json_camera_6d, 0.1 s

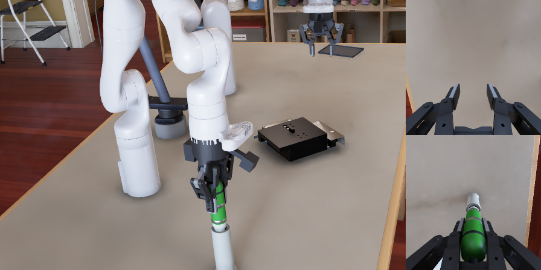R 26 124 1245, 9 89 45, -51 43 -75, 31. L 378 -273 1985, 11 89 44, -95 -3 30, 50. Camera 851, -12 -89 -44
{"right": {"position": [0.026, 0.124, 1.245], "rotation": [0.855, 0.159, -0.493, -0.510, 0.430, -0.745], "gripper": 0.031}, "left": {"position": [0.378, -0.273, 1.985], "rotation": [-0.276, 0.452, -0.848, -0.955, -0.028, 0.295], "gripper": 0.050}}

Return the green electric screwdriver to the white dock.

{"right": {"position": [0.026, 0.124, 1.245], "rotation": [0.855, 0.163, -0.492, -0.510, 0.430, -0.745], "gripper": 0.000}, "left": {"position": [0.378, -0.273, 1.985], "rotation": [-0.276, 0.452, -0.848, -0.955, -0.028, 0.295], "gripper": 0.050}}
